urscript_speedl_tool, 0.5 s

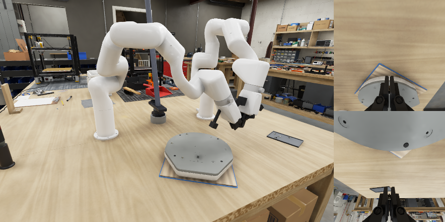R 315 332 755, 50 83 25, -43 -1 90, 6. L 355 331 774, -20 98 -10, 44 0 -90, 2. Camera 456, 1 34 94, 100 -2 0

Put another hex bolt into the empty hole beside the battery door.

speedl(in_tool([0.000, 0.000, 0.000, 0.00, 0.00, 0.00]), a=5) # right
rq_move(237) # right
speedl(in_tool([0.000, 0.000, 0.000, 0.00, 0.00, 0.00]), a=5) # left
rq_move(207) # left
